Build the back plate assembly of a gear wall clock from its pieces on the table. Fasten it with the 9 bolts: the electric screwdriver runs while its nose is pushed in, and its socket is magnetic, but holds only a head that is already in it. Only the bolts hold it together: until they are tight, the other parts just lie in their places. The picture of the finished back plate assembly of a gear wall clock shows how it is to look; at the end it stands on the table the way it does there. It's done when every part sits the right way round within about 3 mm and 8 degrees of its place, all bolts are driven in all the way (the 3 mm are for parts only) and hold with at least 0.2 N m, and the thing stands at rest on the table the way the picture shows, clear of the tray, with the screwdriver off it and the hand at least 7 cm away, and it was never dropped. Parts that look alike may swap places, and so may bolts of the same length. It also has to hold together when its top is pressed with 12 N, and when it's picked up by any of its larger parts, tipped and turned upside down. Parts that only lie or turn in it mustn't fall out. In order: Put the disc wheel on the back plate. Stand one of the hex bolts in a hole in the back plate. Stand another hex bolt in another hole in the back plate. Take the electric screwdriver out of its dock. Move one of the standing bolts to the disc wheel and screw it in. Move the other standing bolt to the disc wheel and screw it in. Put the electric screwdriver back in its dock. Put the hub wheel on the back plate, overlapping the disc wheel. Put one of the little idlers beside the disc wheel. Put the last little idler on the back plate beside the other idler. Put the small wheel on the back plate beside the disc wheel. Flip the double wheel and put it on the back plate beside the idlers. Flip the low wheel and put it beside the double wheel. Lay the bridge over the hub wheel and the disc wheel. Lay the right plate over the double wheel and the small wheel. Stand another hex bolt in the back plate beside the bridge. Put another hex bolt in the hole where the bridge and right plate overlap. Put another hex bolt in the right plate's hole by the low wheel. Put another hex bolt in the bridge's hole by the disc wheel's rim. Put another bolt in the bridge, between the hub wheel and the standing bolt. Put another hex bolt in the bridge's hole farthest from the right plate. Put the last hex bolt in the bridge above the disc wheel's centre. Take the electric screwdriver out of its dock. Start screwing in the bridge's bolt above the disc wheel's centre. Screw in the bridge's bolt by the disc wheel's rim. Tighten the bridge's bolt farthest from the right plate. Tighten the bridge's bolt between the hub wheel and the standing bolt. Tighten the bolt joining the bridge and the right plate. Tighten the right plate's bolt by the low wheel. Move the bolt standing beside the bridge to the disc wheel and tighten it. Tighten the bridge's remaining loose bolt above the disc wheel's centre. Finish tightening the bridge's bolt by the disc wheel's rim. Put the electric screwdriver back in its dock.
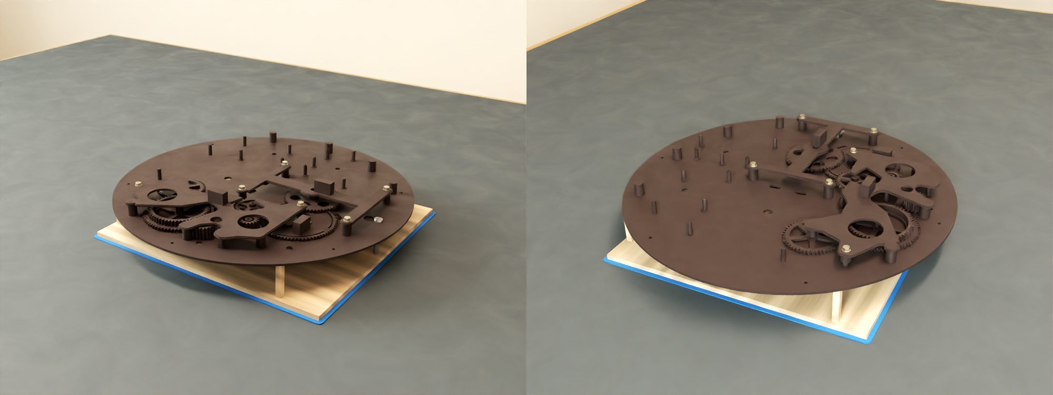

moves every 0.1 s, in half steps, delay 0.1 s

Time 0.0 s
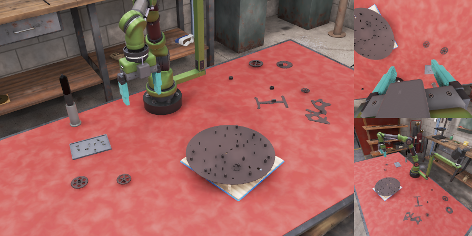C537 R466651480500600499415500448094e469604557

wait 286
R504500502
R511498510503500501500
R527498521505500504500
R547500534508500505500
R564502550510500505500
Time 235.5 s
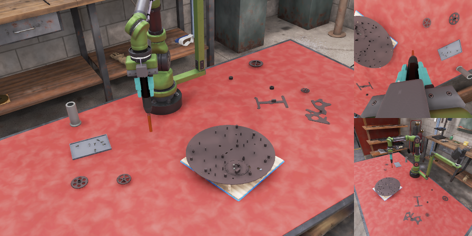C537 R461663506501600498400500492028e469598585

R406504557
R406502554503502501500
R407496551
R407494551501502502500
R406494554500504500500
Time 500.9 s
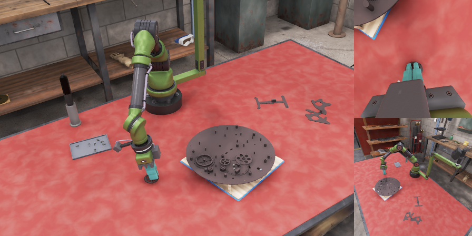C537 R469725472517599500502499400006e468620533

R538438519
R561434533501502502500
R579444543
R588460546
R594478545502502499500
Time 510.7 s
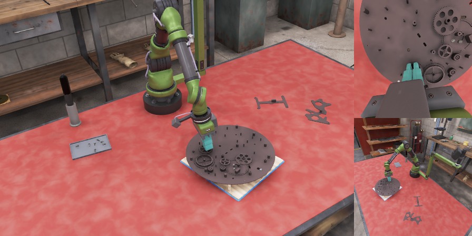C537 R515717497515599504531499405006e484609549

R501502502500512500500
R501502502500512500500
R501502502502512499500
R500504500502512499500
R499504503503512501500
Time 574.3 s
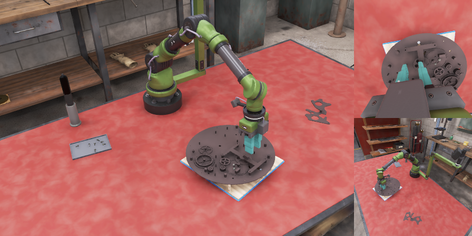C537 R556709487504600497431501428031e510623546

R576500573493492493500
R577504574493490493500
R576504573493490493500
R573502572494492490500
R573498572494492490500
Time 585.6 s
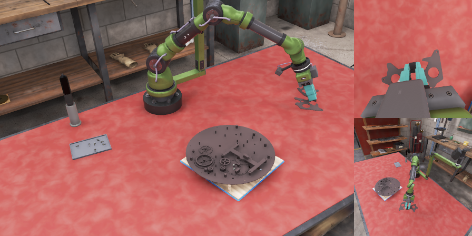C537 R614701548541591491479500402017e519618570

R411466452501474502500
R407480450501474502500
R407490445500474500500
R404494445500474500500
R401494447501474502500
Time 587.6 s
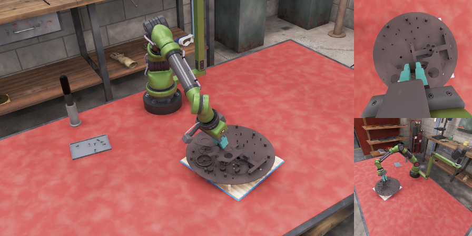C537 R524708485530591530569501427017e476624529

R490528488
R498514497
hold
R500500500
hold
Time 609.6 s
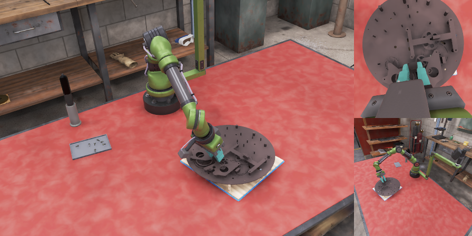C537 R522712481529591530570501429024e476625528

R467446500486508516493
R439438493475514528500
R414440488464516541500
R390452486458520554500
R376468490457524563500
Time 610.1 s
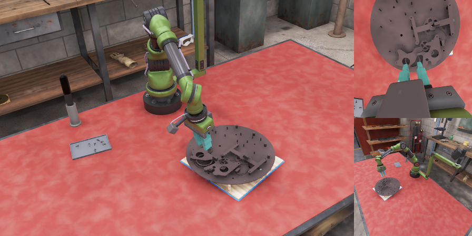C537 R506698480506600506562501421017e477610546

R374480499456526565500
R377486506458524569500
R381488513462524571500
R384490518466522571500
R384490523471520567500
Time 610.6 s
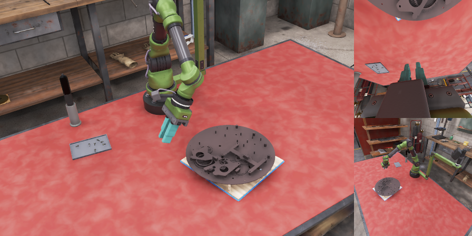C537 R473693482445580475541500409017e483605557

R387488526477514557500
R389490530483508541500
R391494533491504527500
R396498537497502514500
R400504539
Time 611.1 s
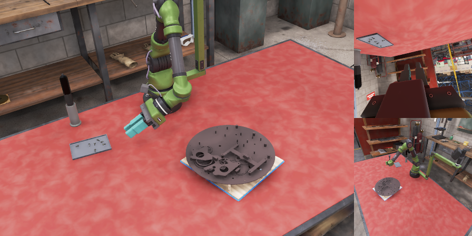C537 R439690491417547472532500405017e482604558

R403512542
R405522545
R410534545
R413548542
R418560542
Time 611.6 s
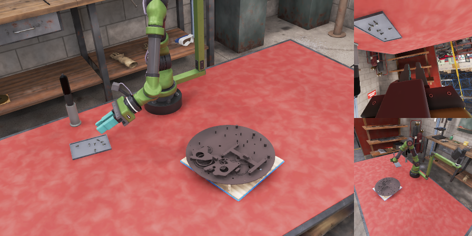C537 R416697502416547472532500405017e475604556

R421568543
R421572543
R428570543
R438566541
R453554534
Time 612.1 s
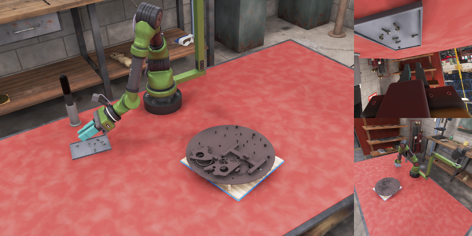C537 R395715514416547472532501405017e466616536

R472534522
R486518511
hold
hold
hold
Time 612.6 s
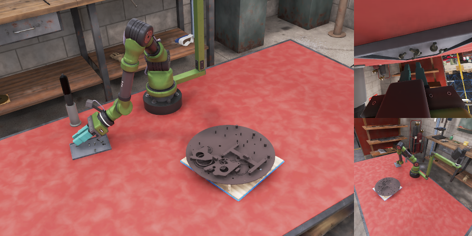C537 R389722518416547472532501405017e462621532

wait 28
R500502500
R499506498
R499510498
R501512497
R501512497
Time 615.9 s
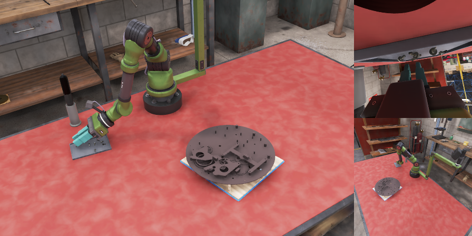C537 R389724518416547472532501405017e461623530

R500510500
R500506500
R500504500
hold
hold
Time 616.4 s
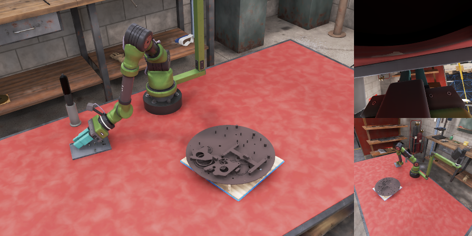C537 R389726518416547472532501405017e461625529

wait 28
R500500500500498500483
hold
hold
hold
hold
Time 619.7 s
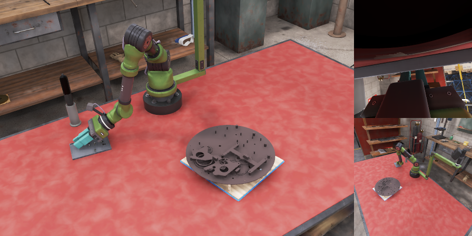C537 R389726518416547471533501405006e461625529

hold
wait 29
R500494500
R500484500
R512468497500502500500
R527452490500506500500
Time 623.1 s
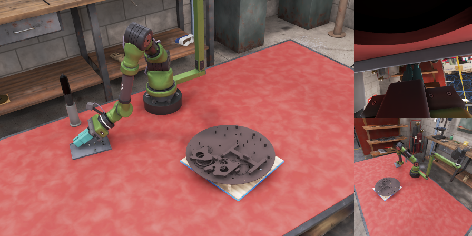C537 R389723518416547472533501405006e463621532

R547440480500508500500
R563436472498512501500e551446567
R576444471498514501500
R585456470500516500500
R592470470500516500500
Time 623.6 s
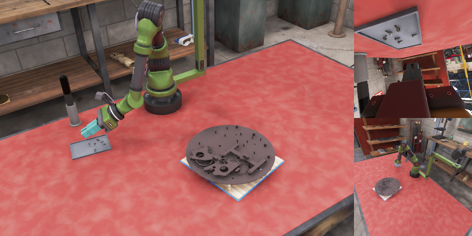C537 R406708511414547479523500403006e476609548

R596482473500516500500
R598492479500516500500
R601500484500516500500
R602502490500516500500
R602502493501516502500
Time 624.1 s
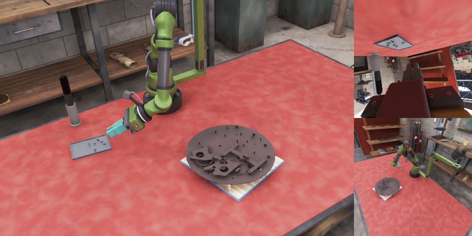C537 R436704505412547493507500400006e487610548

R602502493501514502500
R602500493500510500500
R602502493501506497500
R603504495501504497500
R602506500500502488500
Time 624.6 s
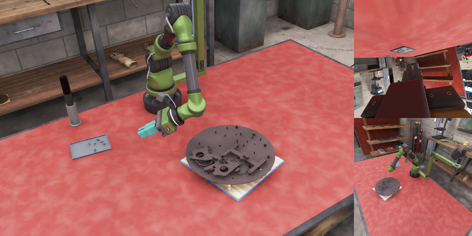C537 R461705503412548501499500400006e498615546

R602508505501500478500
R604508508500500467500
R607508513500500455500
R609508516500500448500
R609510516501502445500
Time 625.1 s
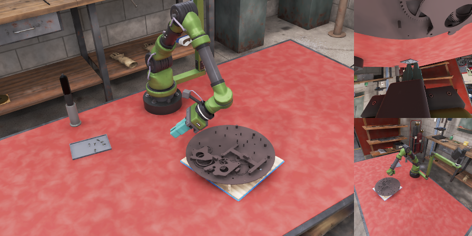C537 R490707505430571501500501400006e497612551

R609510519500502443500
R608508522500500443500
R609506524500500443500
R610506525500502443500
R601508526500502448500
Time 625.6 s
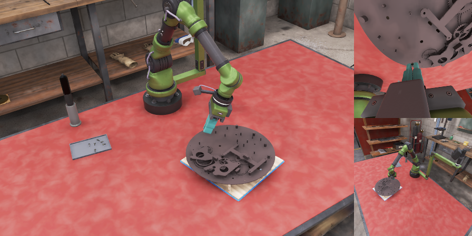C537 R521709511475597501500501400006e491607556

R587514526502502454500
R565524521501502464500
R543534516498500475500
R521530508499500487500
R508522502
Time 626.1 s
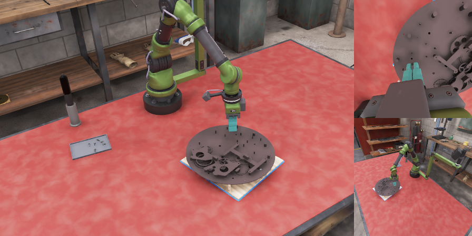C537 R540715517508600501499502400006e490608554

hold
R498504501
hold
hold
hold
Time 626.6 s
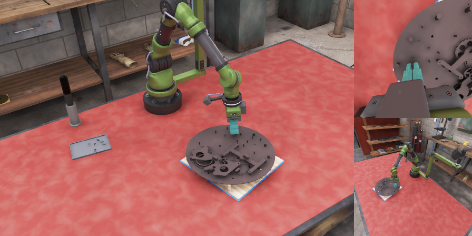C537 R540717517508600502499502400006e490608554

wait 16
R500502500
R497504499
R494504499
hold
hold
hold
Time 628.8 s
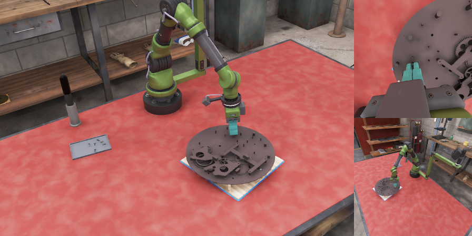C537 R539717517508600502499502400006e490608553

hold
hold
R500504500
R498508501
R498508501
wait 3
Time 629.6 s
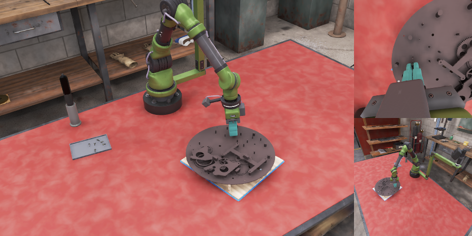C537 R539718517509600502499502400006e490609553

hold
hold
hold
R498502501
R498502501500500500514
R498502501500500500511
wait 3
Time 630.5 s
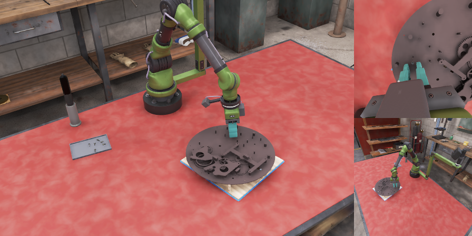C537 R539719517509600501499502400017e490609553

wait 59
R500498500
R502490499
R499478498500504500500
R486464500500514500500
R471456499500528500500
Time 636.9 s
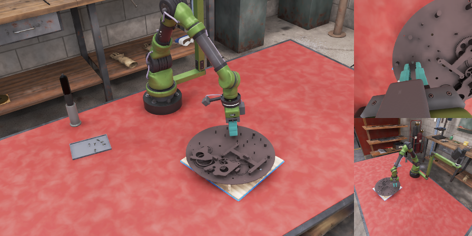C537 R539715517509600501497501400017e488607556

R453460501501548502500
R442470501501562502500
R434484504500570500500
R427494503500574500500
R422500504500576500500
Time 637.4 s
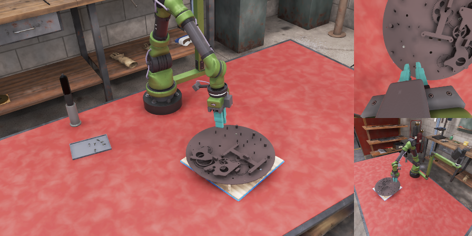C537 R524707518508600497447502416017e481601568

R422502504500578500500
R427502503500578500500
R428504502501576502500
R427504503501576502500
R425502505500578500500
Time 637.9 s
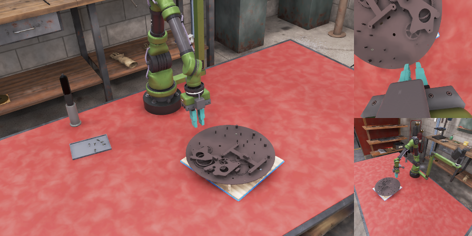C537 R503708518505600492404502473017e475599576

R422500504500578500500
R421498505500576500500
R421500505500576500500
R422502504501578502500
R424504503501578502500
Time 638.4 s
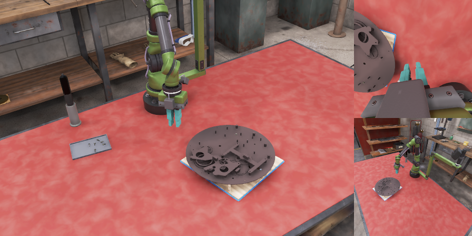C537 R482708520499600491411503545017e470598581

R426504502502576499500
R427502501506576494500
R429500500509576487500
R432500498511576476500
R435500494510576468500
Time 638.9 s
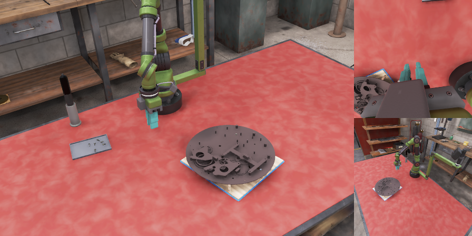C537 R459709520505600498472503596017e469598577

R434498489506576461500
R434496485500576458500
R433494483492576458500
R432496481486576459500e458512470
R431496480481576462500
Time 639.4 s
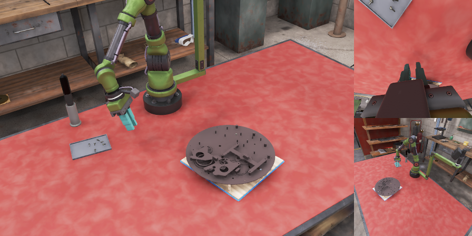C537 R443708517536592484538502593017e461601565

R428498479475576464500e459516469
R426504480469576470500e464522454
R422516481467574474500e462534436
R420534482463570478500e449558411
R421546483462562484500e438580402
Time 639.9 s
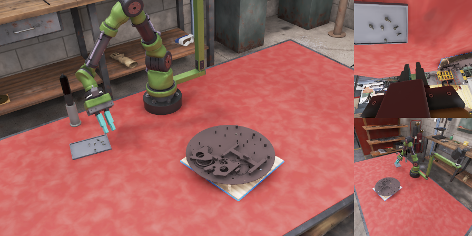C537 R420711512529565430592500539017e449610550

R432548486466548491500e436588413
R450544489473532495500e444582436
R472534494483516496500e461560461
R487522499492506498500
hold
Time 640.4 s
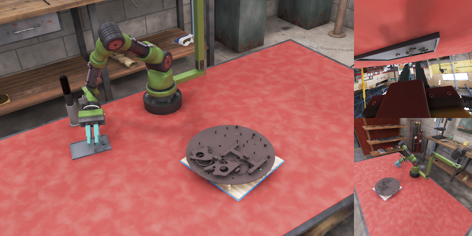C537 R408721510512548413599500514017e435628535

hold
R502500499
hold
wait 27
R502502499e502506492
R503506501
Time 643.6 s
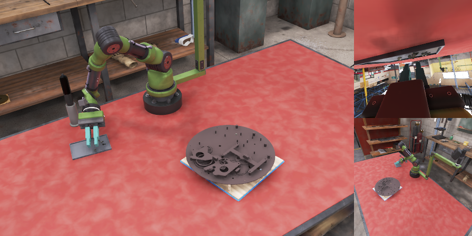C537 R408722509512547413599501514017e436629535

R506510501e504516483
R506510501
R503510501499502498500e504518483
R500510500
R500510500500500500500e504518483
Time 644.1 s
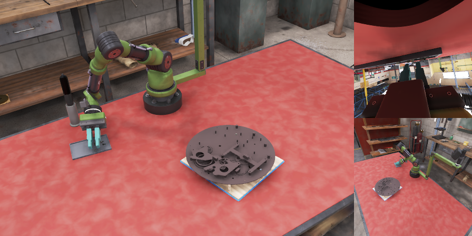C537 R409725510511547412599500513017e436633531

hold
R500502500e505510490
hold
hold
R500500500
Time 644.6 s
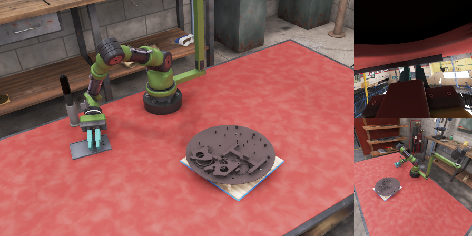C537 R409725510511547412599500513017e437636529

hold
hold
hold
hold
hold
hold
hold
hold
hold
hold
hold
hold
hold
hold
hold
hold
hold
hold
hold
hold
hold
hold
hold
hold
hold
hold
hold
R500500500500500500483
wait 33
R500496500
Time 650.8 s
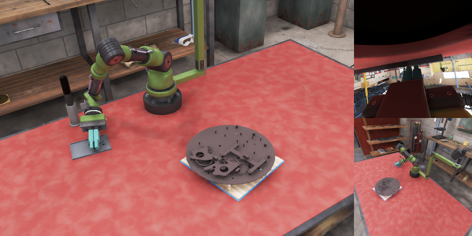C537 R409725510511547412599500513006e437636529

R500488500e513498494
R508474497
R520460494500498500500
R538446493500490500500
R560436491500476500500
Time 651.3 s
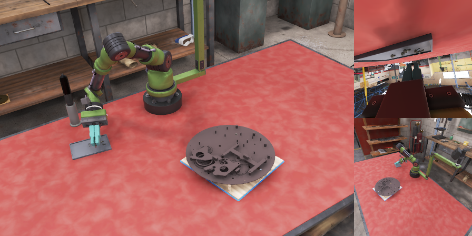C537 R414717509514547413599500516006e445628530

R579442491500460500500
R588458490500444500500
R593474491499432498500
R597490493499424498500
R597498493500422500500e510502494
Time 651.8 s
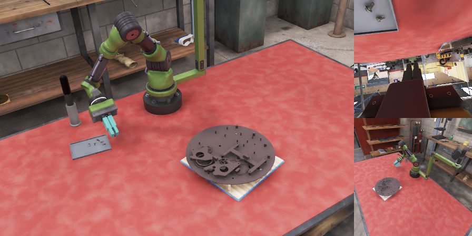C537 R438707506557547432577500564006e452618538

R596500494500422500500
R592500497500422500500
R589500496499424498500
R588500497500424500500
R586500498500424500500
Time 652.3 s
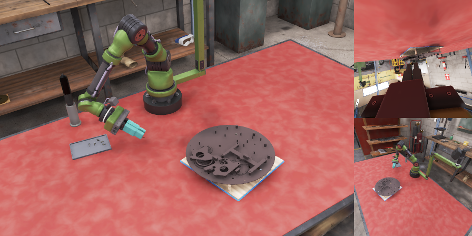C537 R463707505587548488513500599006e458620534

R581500497500424500500
R577502494499424506500
R572504495492424514500
R570508494485426526500e575504495
R567512491475426535500
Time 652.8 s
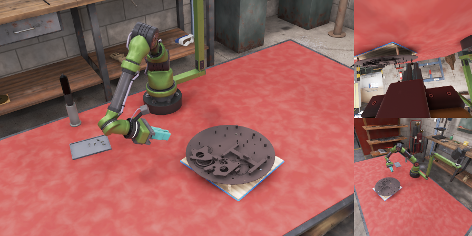C537 R484708503567558546443501582006e471623529

R565510487461426539500
R563508484450426536500
R564508479444426531500
R568506474441426523500
R574504470437426513500
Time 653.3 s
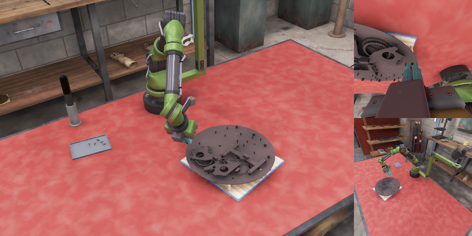C537 R502710498510593536403501524006e493616543

R577504468437426504500
R580504469436426495500
R575500472443432488500
R563498477455444485500
R544500484469462489500
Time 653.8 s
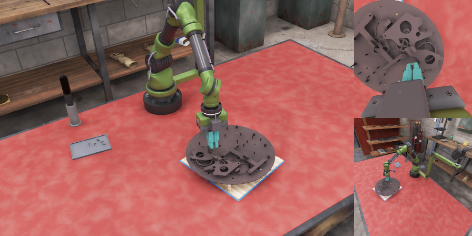C537 R523711490507599486408500460006e495608557

R525506491483480492500
R511512495492492495500
R502518499
R500516500
R500508500500500500500
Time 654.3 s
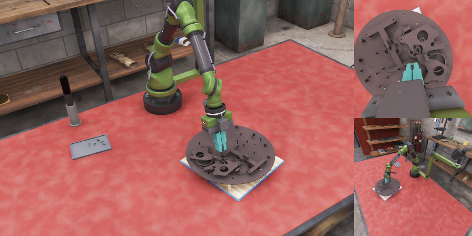C537 R526714489512597479413500451006e495609556

hold
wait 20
R499500498
hold
R498498497
hold
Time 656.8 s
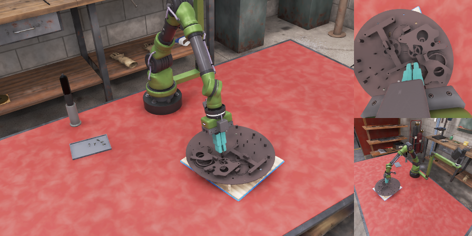C537 R526714489512597479413500451006e495609556

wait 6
R501502502
hold
hold
hold
hold
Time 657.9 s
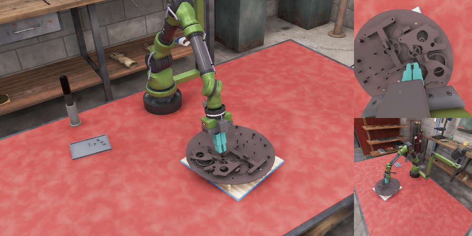C537 R526714489512597478413500451006e495609556

hold
hold
R500504500
R500506500
hold
R500502500
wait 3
